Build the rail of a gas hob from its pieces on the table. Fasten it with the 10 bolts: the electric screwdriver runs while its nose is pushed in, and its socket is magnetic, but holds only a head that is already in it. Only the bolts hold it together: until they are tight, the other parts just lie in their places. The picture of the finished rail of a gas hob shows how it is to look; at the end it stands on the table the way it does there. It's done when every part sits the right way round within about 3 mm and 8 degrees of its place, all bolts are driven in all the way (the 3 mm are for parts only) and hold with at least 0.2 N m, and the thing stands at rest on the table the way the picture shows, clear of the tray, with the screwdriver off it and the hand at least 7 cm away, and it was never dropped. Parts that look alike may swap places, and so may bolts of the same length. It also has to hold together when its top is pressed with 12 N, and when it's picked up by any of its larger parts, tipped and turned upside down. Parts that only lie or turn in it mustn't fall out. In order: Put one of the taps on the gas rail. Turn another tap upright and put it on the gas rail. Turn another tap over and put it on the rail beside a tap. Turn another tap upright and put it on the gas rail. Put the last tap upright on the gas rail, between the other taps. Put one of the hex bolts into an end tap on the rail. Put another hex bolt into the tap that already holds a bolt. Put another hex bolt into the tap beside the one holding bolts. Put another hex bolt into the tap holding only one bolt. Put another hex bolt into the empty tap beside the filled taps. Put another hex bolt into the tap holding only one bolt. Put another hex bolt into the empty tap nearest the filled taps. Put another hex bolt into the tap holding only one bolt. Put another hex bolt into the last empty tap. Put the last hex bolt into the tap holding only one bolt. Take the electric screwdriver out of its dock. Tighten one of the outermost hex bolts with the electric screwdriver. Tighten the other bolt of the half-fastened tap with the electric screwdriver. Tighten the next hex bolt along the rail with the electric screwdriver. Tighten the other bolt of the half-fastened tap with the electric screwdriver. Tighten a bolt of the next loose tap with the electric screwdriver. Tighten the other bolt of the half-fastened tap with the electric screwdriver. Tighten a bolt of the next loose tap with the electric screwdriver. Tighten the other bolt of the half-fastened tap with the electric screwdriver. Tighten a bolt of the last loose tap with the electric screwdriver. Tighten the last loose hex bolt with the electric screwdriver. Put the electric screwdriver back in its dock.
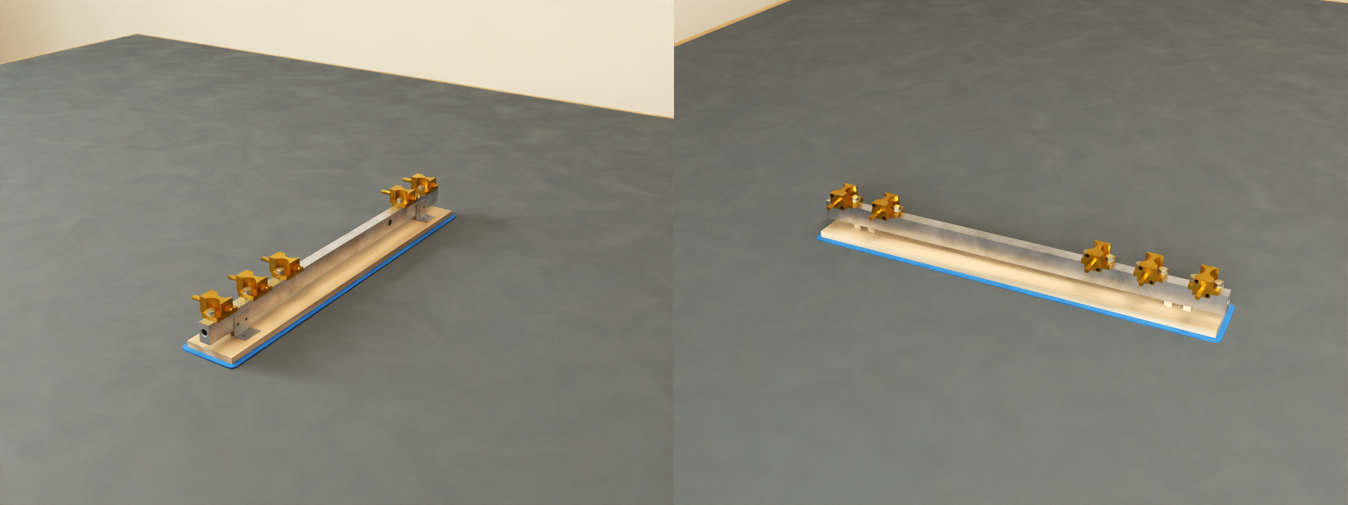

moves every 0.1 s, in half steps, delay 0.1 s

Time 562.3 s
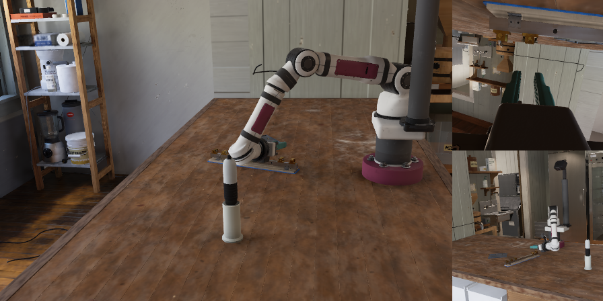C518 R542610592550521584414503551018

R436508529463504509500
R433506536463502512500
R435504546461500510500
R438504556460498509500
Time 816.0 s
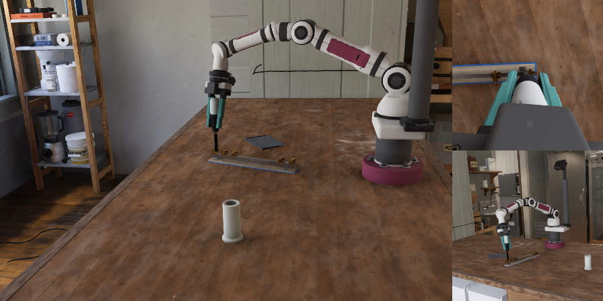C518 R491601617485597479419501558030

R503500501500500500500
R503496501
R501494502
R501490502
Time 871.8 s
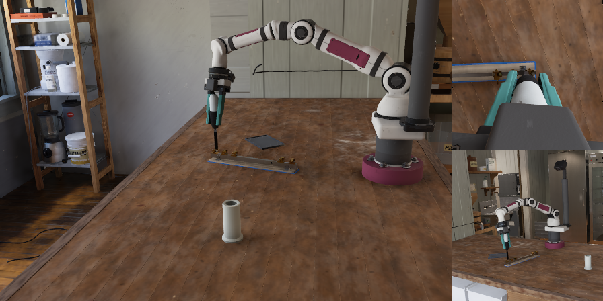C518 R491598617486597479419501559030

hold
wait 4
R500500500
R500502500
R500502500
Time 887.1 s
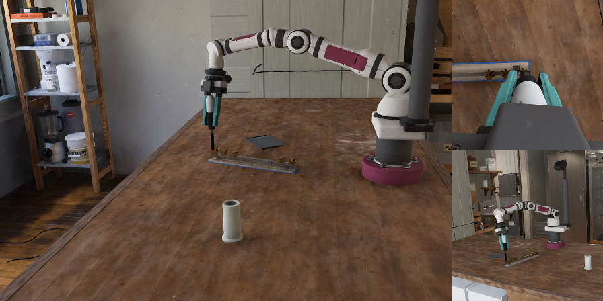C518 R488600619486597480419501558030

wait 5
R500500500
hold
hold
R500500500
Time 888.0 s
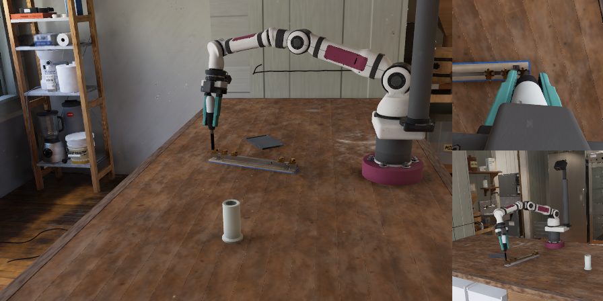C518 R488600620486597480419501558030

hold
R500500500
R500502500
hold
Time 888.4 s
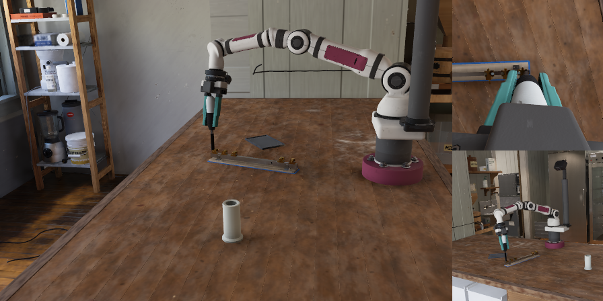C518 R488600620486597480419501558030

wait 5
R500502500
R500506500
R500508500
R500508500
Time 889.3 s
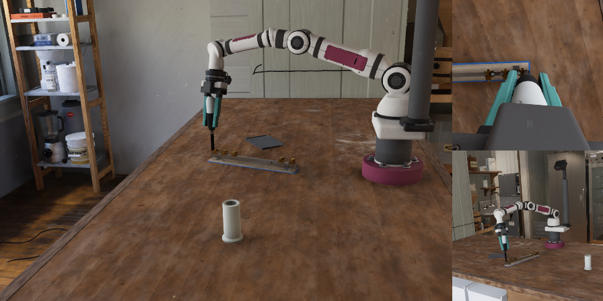C518 R488600619486597479419501558030

R500508500
R500510500
hold
R500508500
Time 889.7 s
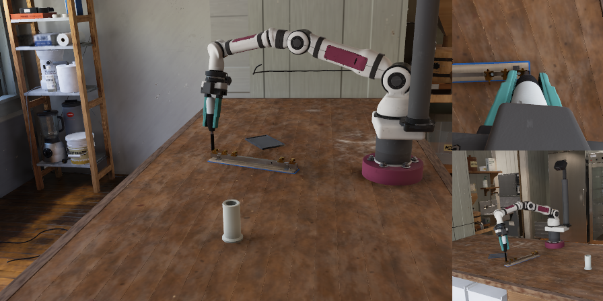C518 R488601619486597479419501558030

R500508500
R500510500
hold
R500510500
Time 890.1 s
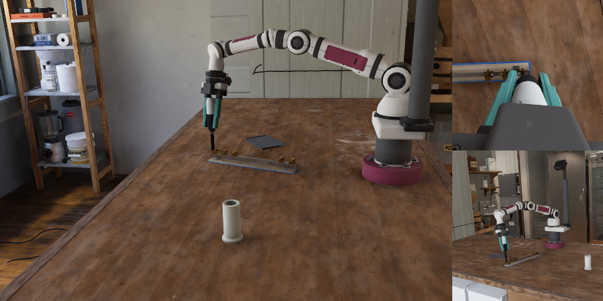C518 R488601619486597479419501558030

hold
R500510500
hold
R500510500
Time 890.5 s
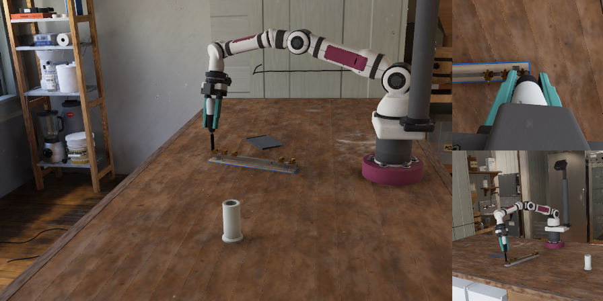C518 R488602619486597479419501558030

hold
R500510500
hold
R500510500
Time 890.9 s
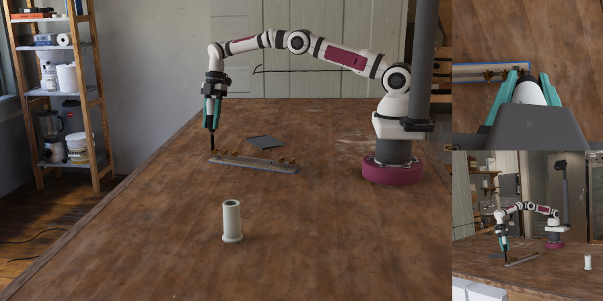C518 R488602619486597479419501558030

hold
hold
R500510500
hold
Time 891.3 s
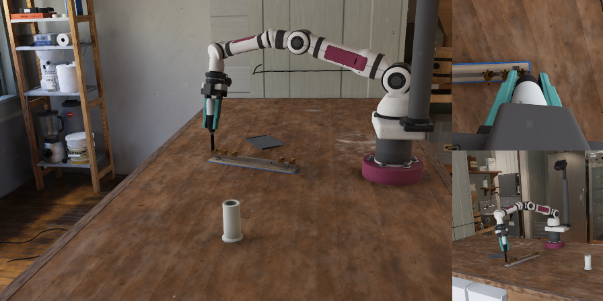C518 R488602619486597479419501558030

R500510500
R500512500
hold
R500510500
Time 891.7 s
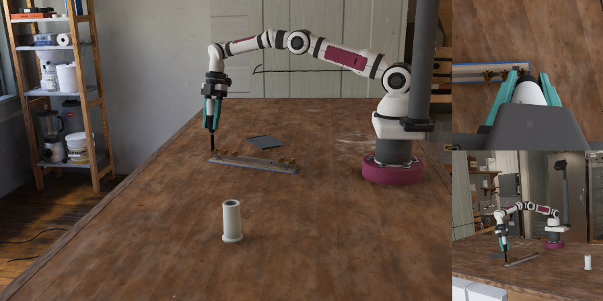C518 R488602619486597479419501558030

hold
hold
R500512500
hold
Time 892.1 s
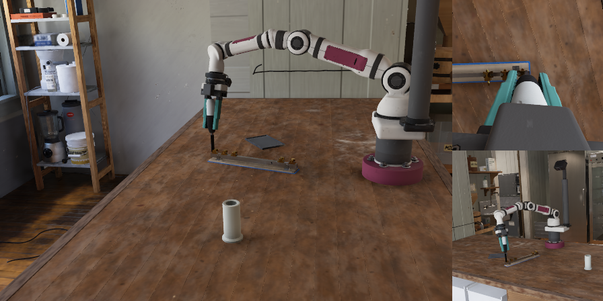C518 R488602619486597479419501558030

R500510500
hold
hold
hold
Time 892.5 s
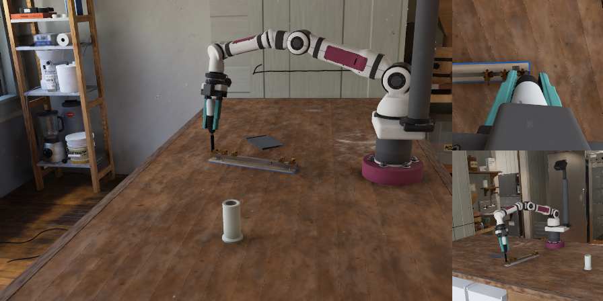C518 R488602619486597479419501558030

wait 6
R500506500
R500504500
R500502500500498500500
R500500500500494500500
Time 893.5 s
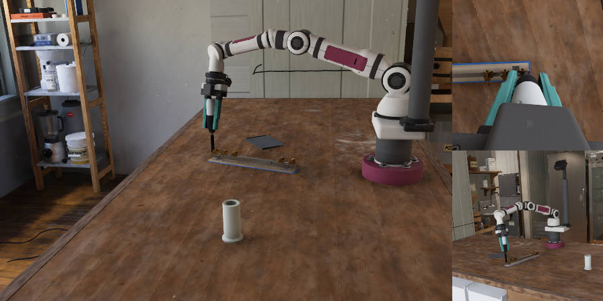C518 R488602619486597480419501558030

R500502500500492500500
R500502500500494500500
R500502500500496500500
R500500500
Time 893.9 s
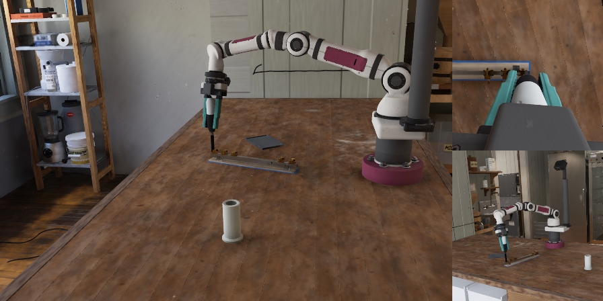C518 R488601619487597479416501555030

R500500500
R500498500
R500494500
R500492500
R500492500500504500500
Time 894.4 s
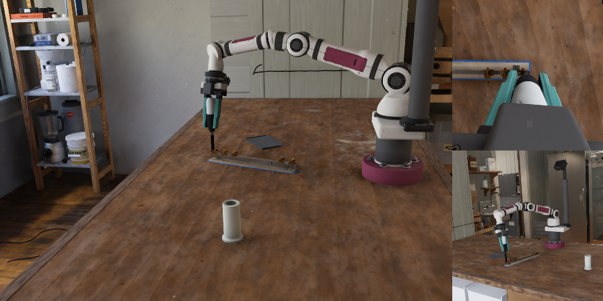C518 R488601619487597479416501554030

R500496500502510499500
R500498500502510499500
hold
hold
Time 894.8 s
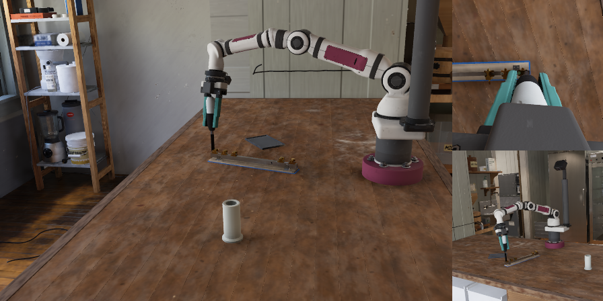C518 R488601619486597480419501558030

hold
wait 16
R500494500
R501488502
R500486500
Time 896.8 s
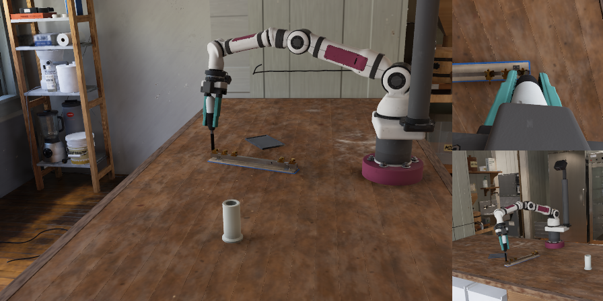C518 R488600619486597480419501559030

R500490500
R504494495
R511498491
R517500489
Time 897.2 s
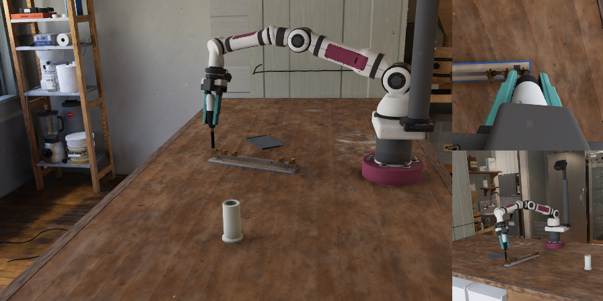C518 R488598619486597480419500558030

R518500491
R511500495
R505502497
R502506499
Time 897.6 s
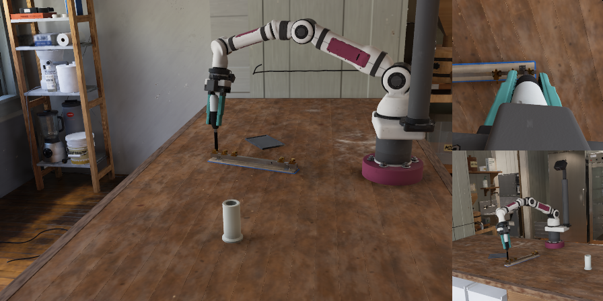C518 R491599617486597480419501559030

R502506499
R501504502
hold
hold
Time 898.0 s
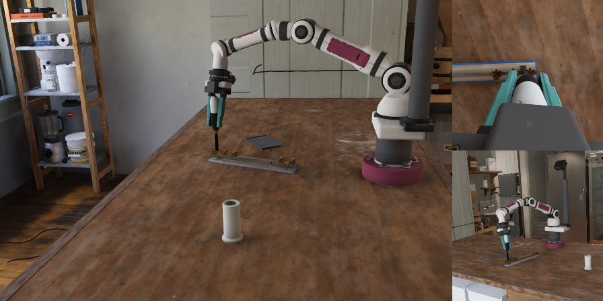C518 R491600617486597480419501559030

R500500500
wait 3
R500500500
R500506500
R500508500
R500506500
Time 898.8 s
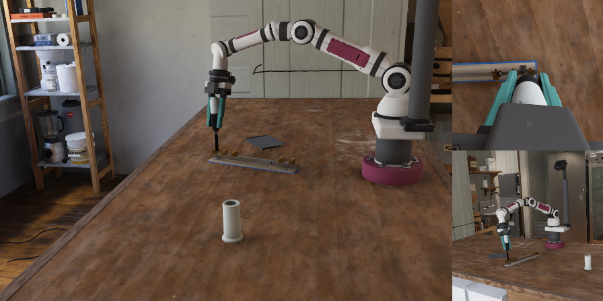C518 R491601617486597480419501559030

R500508500
R500510500
hold
hold
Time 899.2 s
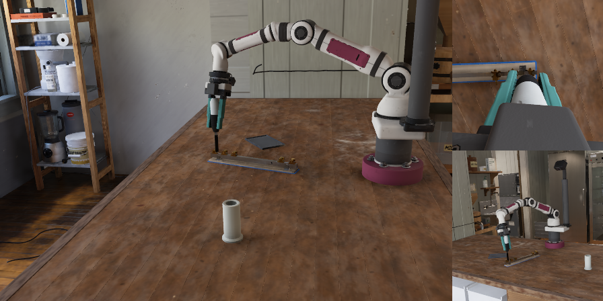C518 R491602617486597480419501559030

R500508500
hold
R500508500
R500508500
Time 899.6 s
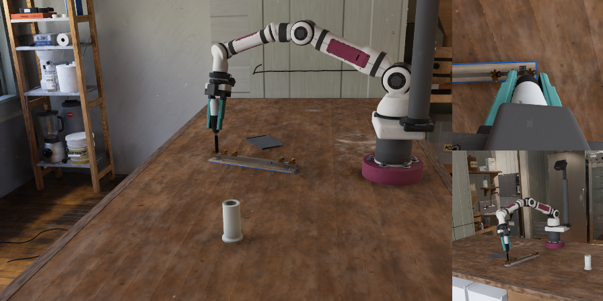C518 R491602617487597480419501558030

R500508500
R500508500
R500510500
hold
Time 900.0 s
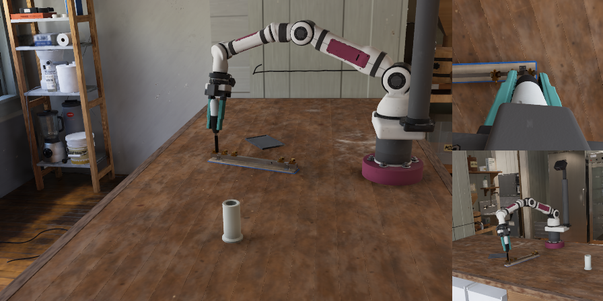C518 R491602617486597480419501558030

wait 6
R500506500
R499502498
R499502498500496500500
R500502500500494500500
R502500499498492501500
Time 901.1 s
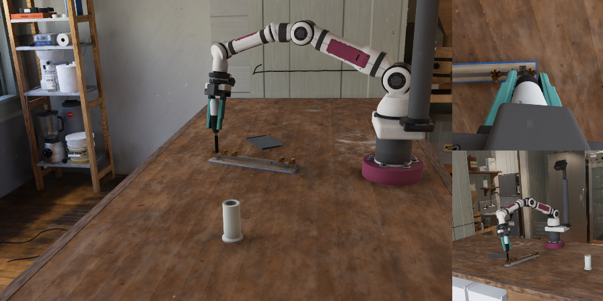C518 R491602617487597480418501558030

R502500499500494500500
R499500498500496500500
R500500500
R500498500
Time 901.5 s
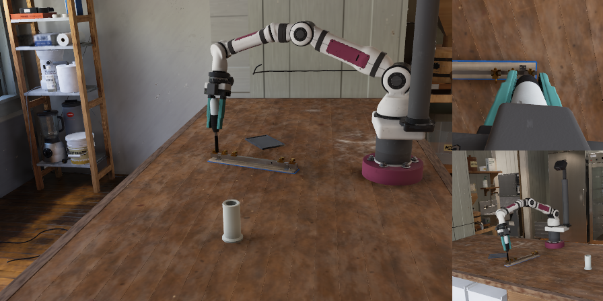C518 R491601617488597480416501554030

R500496500
R500492500
R500490500500502500500
R500490500498506501500
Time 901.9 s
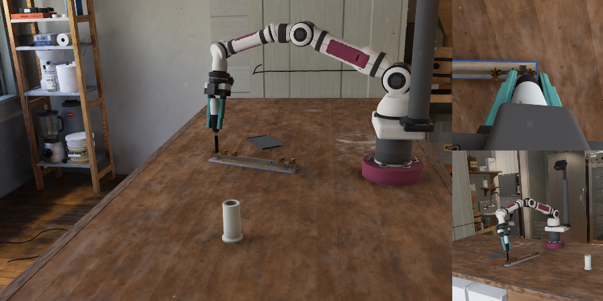C518 R491601617488597480416501554030

R500496500497510499500
hold
hold
hold
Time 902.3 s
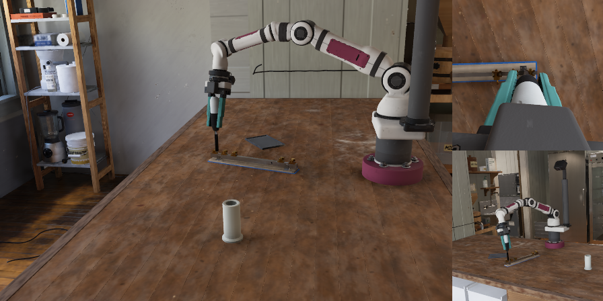C518 R491600617487597479419501558030

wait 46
R498498501
R498488501
R500478500
R499462498
R495452492
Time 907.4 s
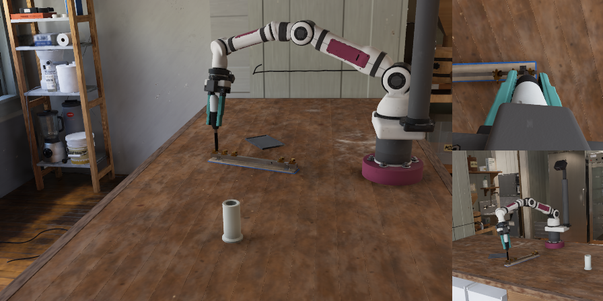C518 R491598617487597479419501558030

R484454463502502499500
R473466432
R468476409502502499500
R468480402501502497500
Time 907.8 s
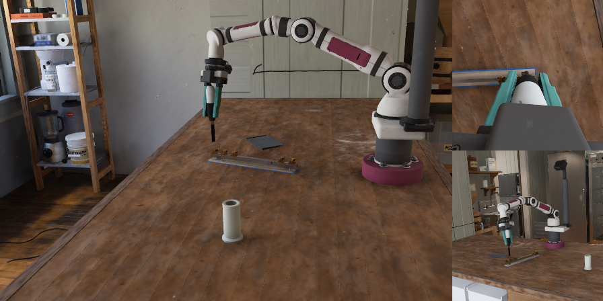C518 R488590610487597480419501559030

R469484396501502497500
R474488396502502499500
R477488394
R483486392500502500500
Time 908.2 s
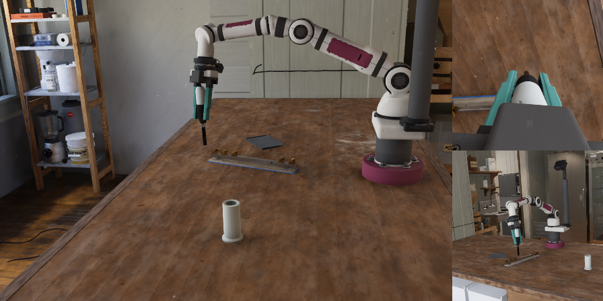C518 R482587589489598482420502560030

R489488393
R496488396500502500500
R499490394500502500500
R501490393500502500500
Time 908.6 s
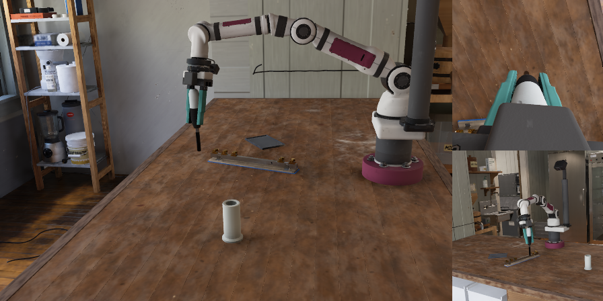C518 R479584567489598483421501561030

R503490389500502500500
R508490386
R515494389498502501500
R518496394498504501500
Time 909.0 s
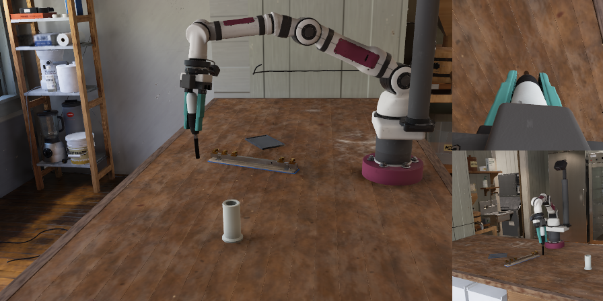C518 R480583544489598485422501563030

R520496397
R522492396498502501500
R527490397497502502500
R532490401
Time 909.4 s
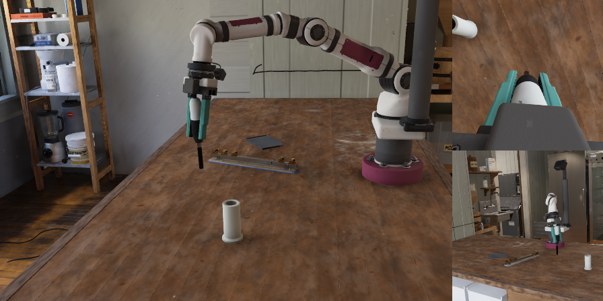C518 R484582522488598485423500564030

R536490404497502502500
R540490403
R545490403498502501500
R547494406496502500500
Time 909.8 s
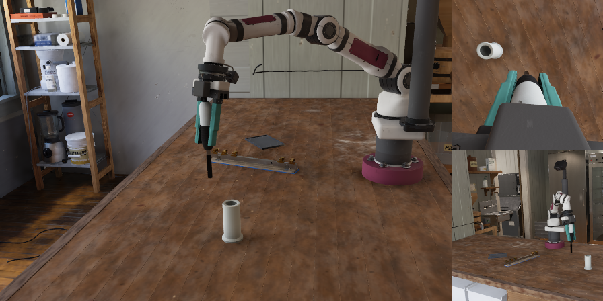C518 R491580501486598484424500565030

R545508414
R542524428
R527550457498500501500
R511570484
